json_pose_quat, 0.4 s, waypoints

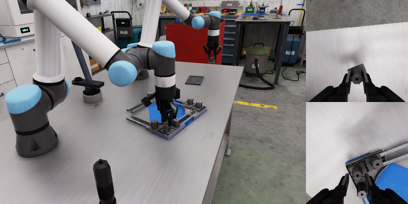R 501 -172 833, 1 3 -100, -78 62 1, 38. L 496 728 854, 0 2 -100, 100 -9 0, 25. Camera 791 -895 1283, -39 81 -43, 91 41 -4
{"right": {"position": [0.501, -0.172, 0.833], "rotation": [0.009, -0.435, 0.900, 0.010], "gripper": 0.038}, "left": {"position": [0.496, 0.728, 0.854], "rotation": [0.008, -0.739, -0.674, -0.007], "gripper": 0.025}}

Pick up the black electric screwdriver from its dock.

{"right": {"position": [0.554, -0.234, 0.904], "rotation": [0.008, -0.579, 0.816, 0.007], "gripper": 0.041}, "left": {"position": [0.503, 0.654, 0.939], "rotation": [0.007, -0.833, -0.553, -0.002], "gripper": 0.014}}
